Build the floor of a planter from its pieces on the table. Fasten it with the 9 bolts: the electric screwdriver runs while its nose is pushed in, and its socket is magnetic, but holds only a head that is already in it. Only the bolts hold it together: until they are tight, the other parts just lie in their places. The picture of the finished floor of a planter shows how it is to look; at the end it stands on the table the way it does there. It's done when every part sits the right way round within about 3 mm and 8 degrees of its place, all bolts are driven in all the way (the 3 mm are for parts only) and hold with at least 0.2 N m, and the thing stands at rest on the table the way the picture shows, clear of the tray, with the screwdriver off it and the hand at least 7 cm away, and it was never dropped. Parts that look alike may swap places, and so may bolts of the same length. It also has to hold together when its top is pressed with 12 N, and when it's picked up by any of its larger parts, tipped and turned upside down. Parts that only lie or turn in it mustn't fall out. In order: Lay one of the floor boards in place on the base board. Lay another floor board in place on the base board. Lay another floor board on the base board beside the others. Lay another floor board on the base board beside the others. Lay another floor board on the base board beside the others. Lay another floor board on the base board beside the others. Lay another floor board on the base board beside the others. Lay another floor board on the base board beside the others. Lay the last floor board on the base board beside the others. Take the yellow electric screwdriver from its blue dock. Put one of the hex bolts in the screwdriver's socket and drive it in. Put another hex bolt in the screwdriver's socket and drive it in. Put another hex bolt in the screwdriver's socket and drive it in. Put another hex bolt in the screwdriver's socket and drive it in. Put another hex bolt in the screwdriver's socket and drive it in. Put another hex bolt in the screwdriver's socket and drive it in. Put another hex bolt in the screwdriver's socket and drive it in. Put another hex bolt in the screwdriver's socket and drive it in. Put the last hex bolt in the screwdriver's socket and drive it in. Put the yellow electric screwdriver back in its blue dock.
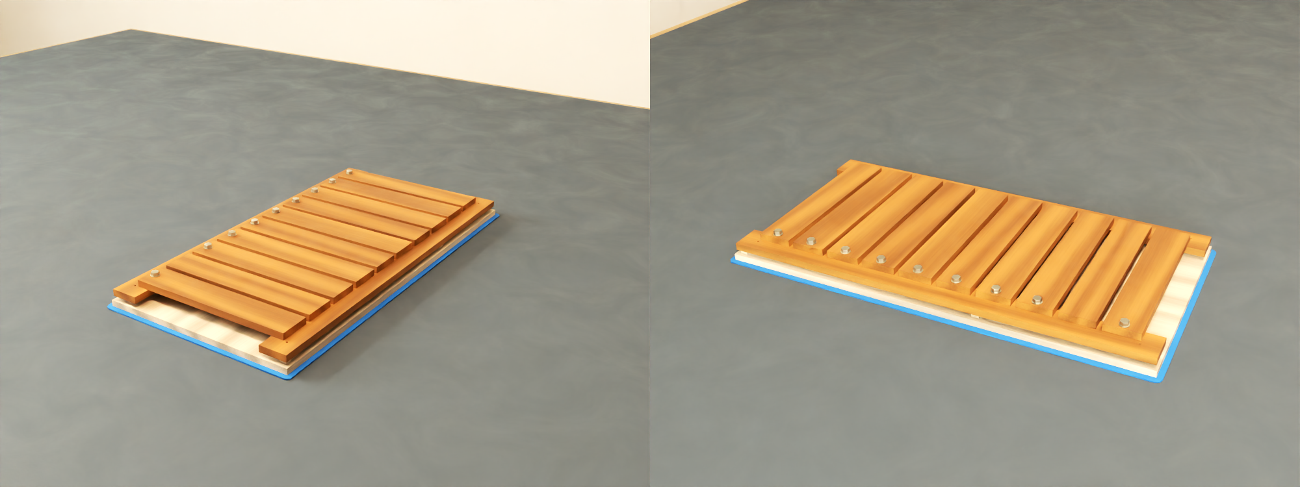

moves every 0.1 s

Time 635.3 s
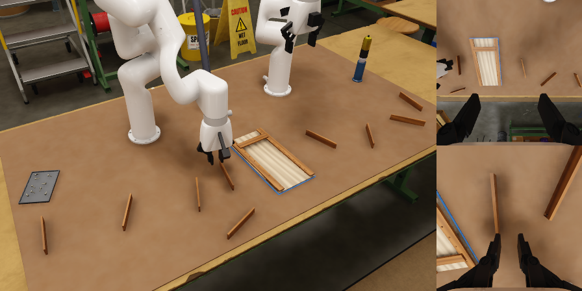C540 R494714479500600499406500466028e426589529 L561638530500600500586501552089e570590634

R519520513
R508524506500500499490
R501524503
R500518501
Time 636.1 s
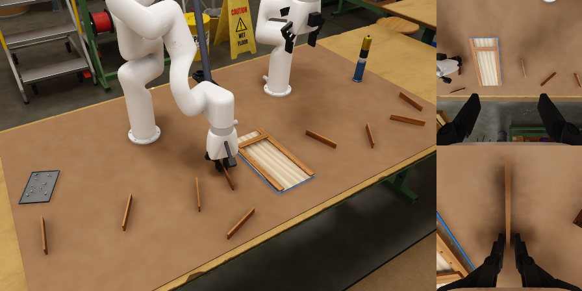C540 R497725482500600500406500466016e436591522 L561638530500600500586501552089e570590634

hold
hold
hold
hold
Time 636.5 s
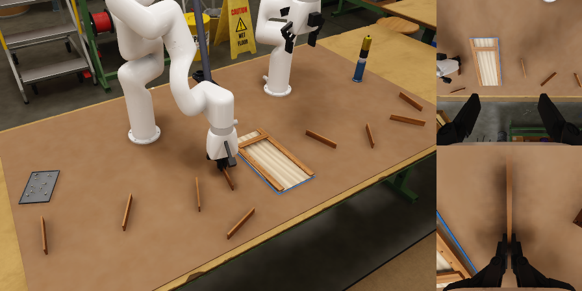C540 R497725482500600500406500466005e436591522 L561638530500600500586501552089e570590634

hold
hold
R500493500
R501482500
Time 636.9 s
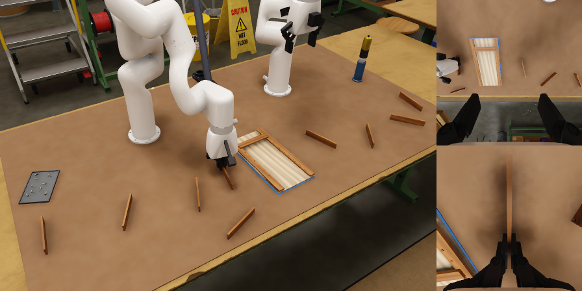C540 R497723482500600499406500466005e436591523 L561638530500600500586501552089e570590634

R502474500
R501474501
R500481501
hold
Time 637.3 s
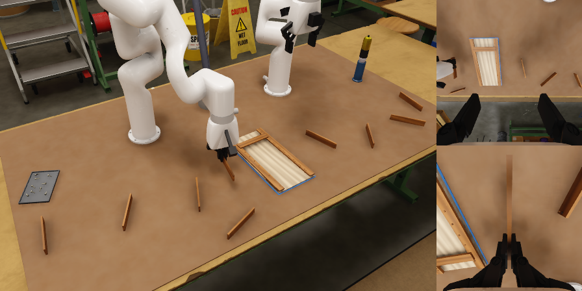C540 R497714482500600499406500466005e428589528 L561638530500600500586501552089e570590634

hold
R500500500
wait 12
L500500500500500500460
R500492500501501500500 L491508499500496500460
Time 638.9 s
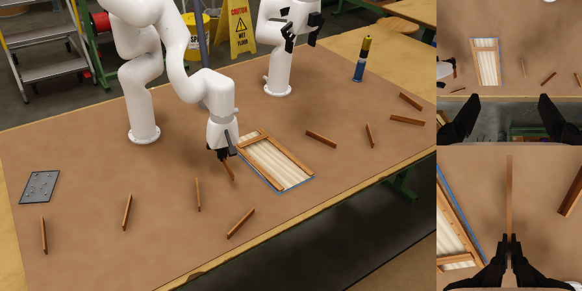C540 R497714483500600500406500466005e428589528 L561638530500600500586501552089e570590634

R501481500502502500500 L479519498500490500460
R505474501508511501500 L468529497500486500500
R508476506517523503500 L466532495500484500460
R512480509523530503500 L463534494500483500464
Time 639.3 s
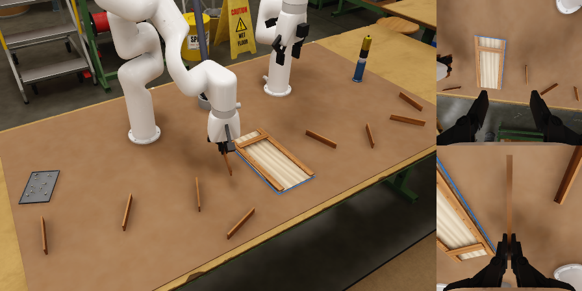C540 R499705484500599511402502482005e426589529 L550648528500600500575500567063e568590633

R515486510525533503500 L462535495500483500500
R514492510526533503500 L462533494499483500500
R514494510526533502500 L461533493499483500500
R513495508525533502500 L463533494499484501500
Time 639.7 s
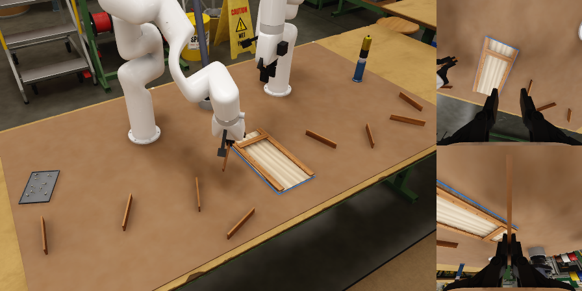C540 R505701488509590543404496528005e432590523 L534662525500600500556500583036e565589627

R513495507525534503500 L468534496499486501500
R513496507526532505500 L477534498499490500500
R513496507529529508500 L483536499499493500500
R513497508531525512500 L490534499
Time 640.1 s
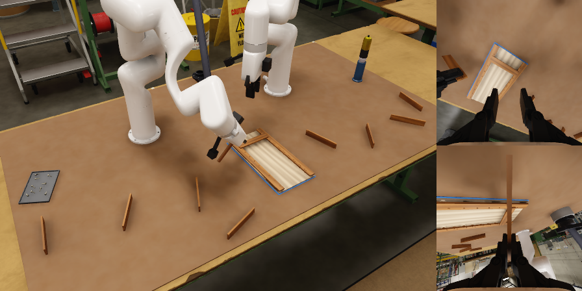C540 R510699491527571565427471562005e437592516 L523677524500600500541500591036e561588620

R514496507532520516500e526515474 L496529499
R514496508533516519500 L499518499499500501500
R514495510534513521500 L500509500
R514495511535512521500 L500500499
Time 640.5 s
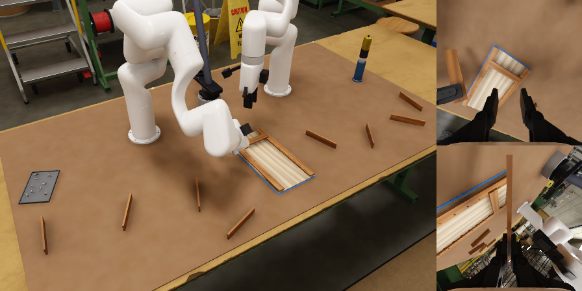C540 R515697494531548582453433557005e447599505 L522685524500600500540500592036e560588617

R515495513535511521500
R517496517535511521500
R519495521534511521500
R520495527527509516500
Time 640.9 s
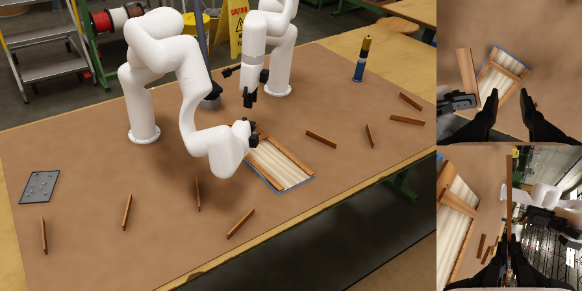C540 R523694502536511593490402516005e455608496 L522685524500600499540501592036e560588617

R519494533517506510500
R517495536508503505500
R514497534
R508499522
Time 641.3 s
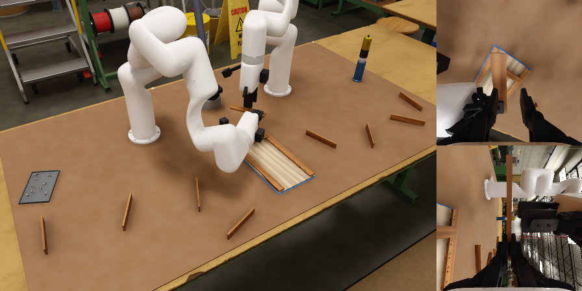C540 R530692516541500591500400500005e457607499 L522685524500600499540501592036e560588617

R504500511500500500500
hold
hold
hold
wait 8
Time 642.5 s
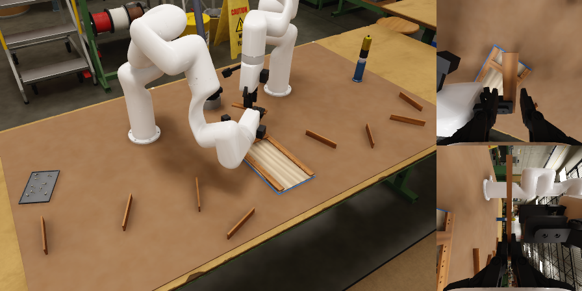C540 R531692518541500591500400500005e457607500 L522685524500600499540501592036e560588617

L500503501
L500508502
L500511503500501500500
L500510501
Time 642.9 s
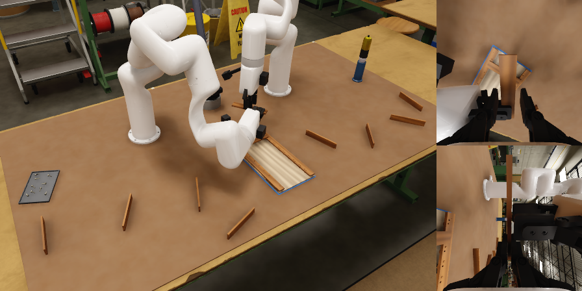C540 R531692518541500591500400500005e457607500 L522688524500600499541501591036e560588617

L499506499
hold
hold
L500500500500500500482
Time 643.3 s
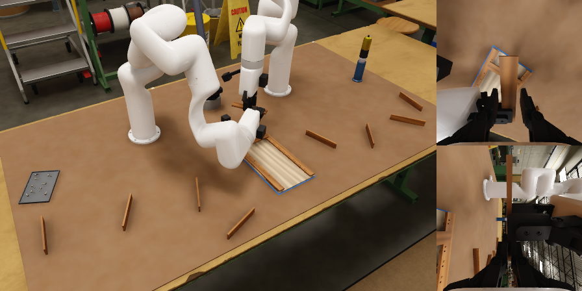C540 R531692518541500591500400500005e457607500 L522689524500600499541501591036e560588616

hold
hold
hold
hold
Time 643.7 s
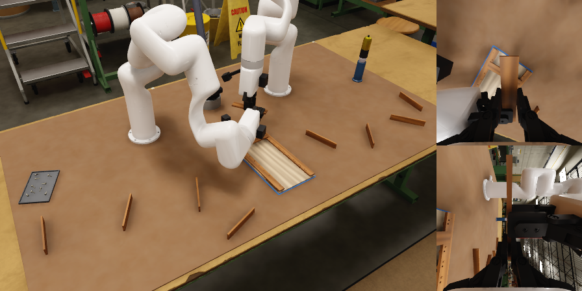C540 R531692518541500591500400500005e457607500 L522689524500600499541501591025e560588616

hold
L501500500500500500493
L501500500500500500504
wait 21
R499500500500500500516
hold
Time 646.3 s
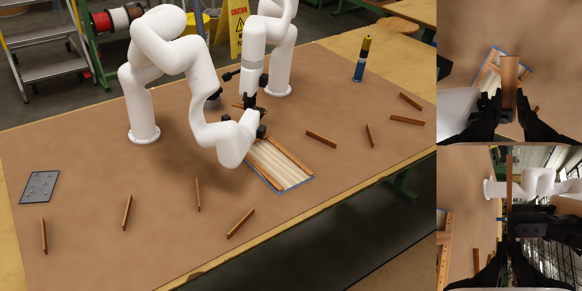C540 R531692518541501591500400501005e457607500 L522689524499600499541501591024e560588616

hold
hold
hold
hold
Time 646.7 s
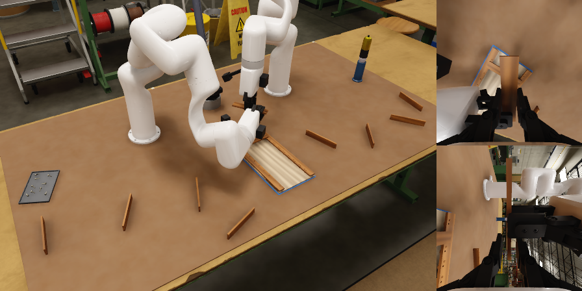C540 R531692518541501591500400500022e457606500 L522690524500600499541501591024e560588616

R497500492
R491502478
R485503464497500499506
R482503458493499496500
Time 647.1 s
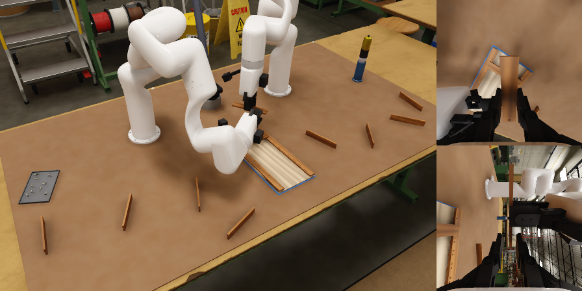C540 R527693510541502591500400502022e456608497 L522689524500600499541501591024e560588616

R482503458484497490500 L499505501499494500500
R481509462473496485500 L499514501497483499500
R484510468465493481500 L499524501494472497500
R486510474463491480500 L499531499492464497500
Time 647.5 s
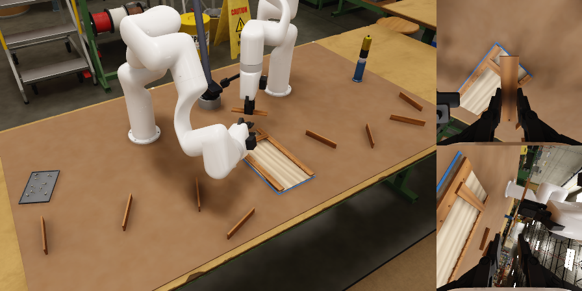C540 R520696494538525589479409535028e451605498 L522695524502600496519504598024e559588615

R487510478463488481500 L498534499490460499500
R487510477463485482500 L500536500488458500500
R488510478464482485500 L500532501488463500500
R488510479465479487500 L499531502491471501500
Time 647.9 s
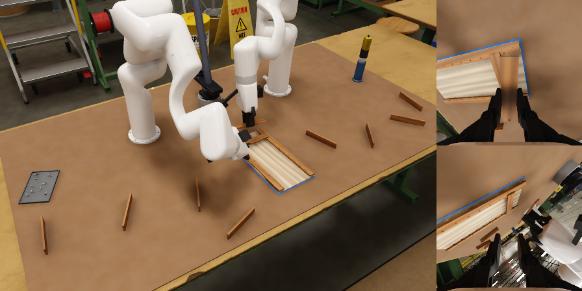C540 R515700484533559574447446566028e445598506 L522709524510598484463518591024e556589608

R488509478465476488500 L499529502494481501500
R488510477466473490500 L499524502497491501500
R488510477467471492500 L499516501
R488510477469471495500 L500507500
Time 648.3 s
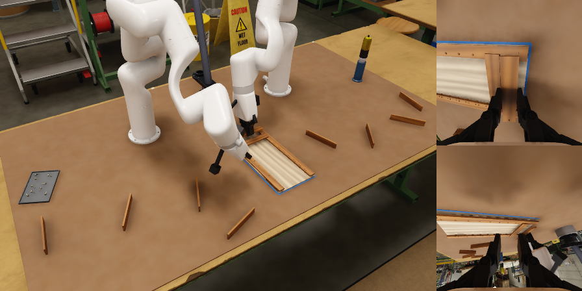C540 R509704474521585549417489555028e441594513 L521719525512598481447522582024e554591601

R489510476470469497500
R489512476471467500500
R488512477472466503500
R488510478474467506500
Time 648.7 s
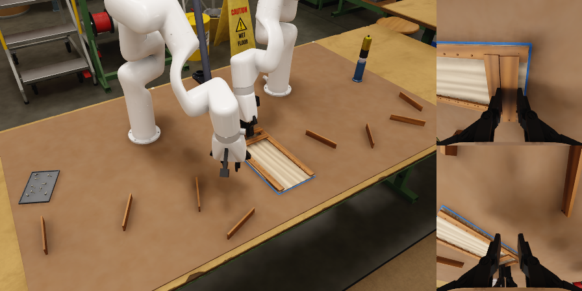C540 R504709463507598517401505511028e438592517 L521720525512598481447522582024e554591600

R492506483480474505500
R496504492489486503500
hold
hold
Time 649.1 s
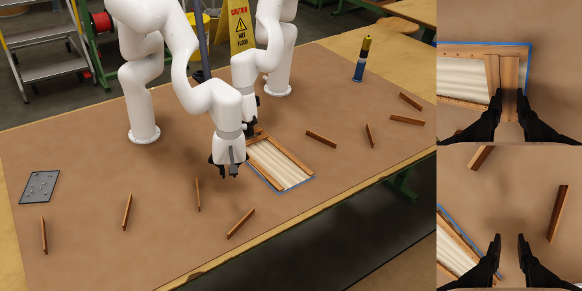C540 R503710458501600499401501487028e437592519 L521720525512598481447522582024e554591601

hold
hold
hold
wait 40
R496501500 L500501500
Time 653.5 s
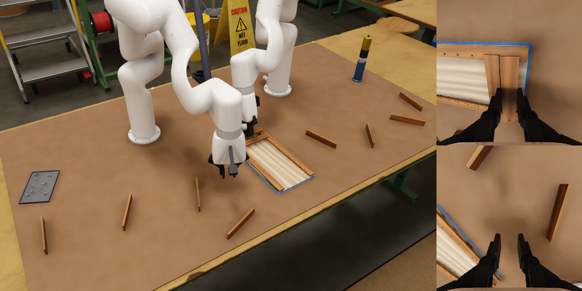C540 R502710459501600499401501487028e437592519 L521720525512598481447522582024e554591601

R484502501 L501503500
R470504501 L502506499
R459504502500501500500 L502506499
R454506504 L501504500
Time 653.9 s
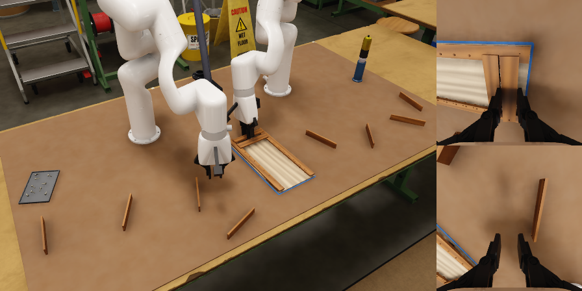C540 R489712459500600500401500488028e432590521 L522722524512598481447522582024e554591599

R455510504
R466516504 L500501500500501500515
R480523503 L500500500500501500507
R493526502500500501490 L500500500500500500500
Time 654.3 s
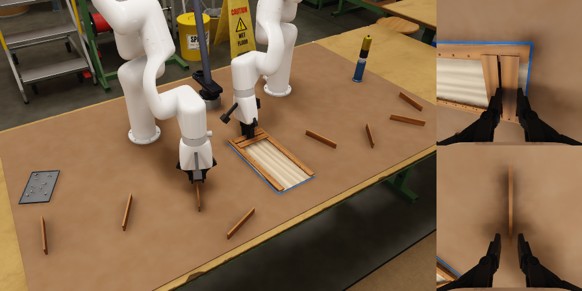C540 R477719460500600500401500488028e428589523 L522722524511598481448522583029e554591598

R499524502
R501517500
R501508500
hold
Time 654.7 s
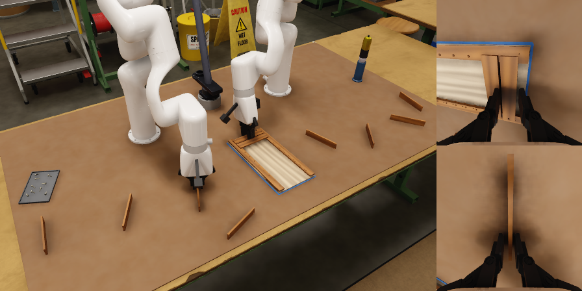C540 R477725461500600500401500488018e433591518 L522722524511597481448522582031e554591598

hold
R500500500500500500482
hold
hold
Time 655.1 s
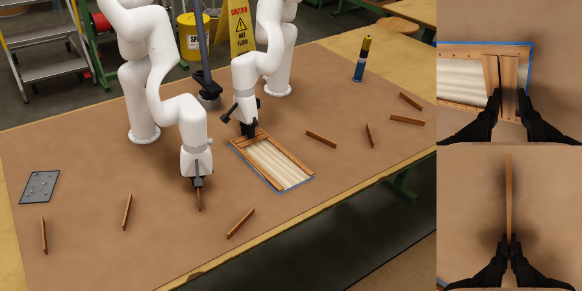C540 R477725461500600500401500488005e433591518 L522722524511597481448522582031e554591598

hold
hold
hold
L500498500
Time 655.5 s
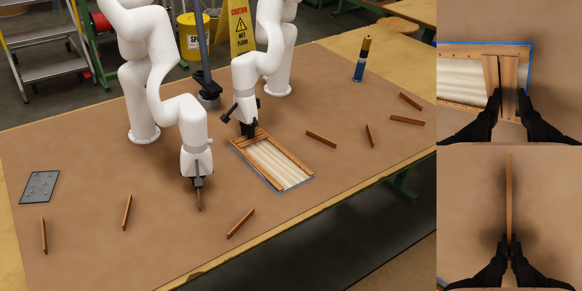C540 R477725461500600500401500488005e433591518 L522722524511598481448522582031e554591598

L500492499
L499488499
hold
R499497500 L500497500
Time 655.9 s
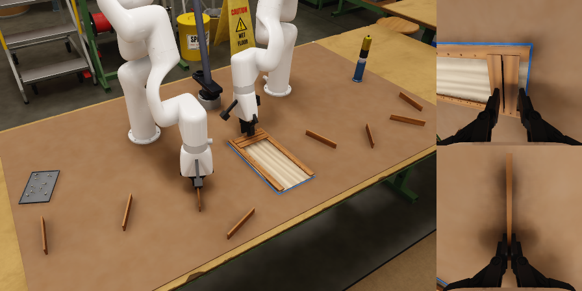C540 R477725461500600500401500488005e433591518 L522719524511597481448522582031e554591601

R499487500
R499478499
R500474498
R499477499
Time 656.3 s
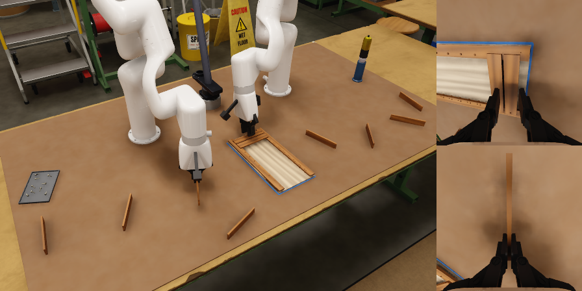C540 R476716460500600499401500488005e428589523 L522718524511597481448522582031e555591601

R500486499
hold
hold
hold
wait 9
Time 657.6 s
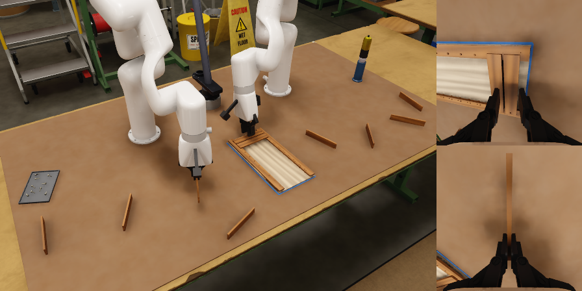C540 R476714460500600500401500488005e426589525 L522718524511597481448522582031e555591601

hold
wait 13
R501491500500501500500 L500492500
R502479499501502499500 L500482499500501500505
R511471502508511498500 L501468496502508500500
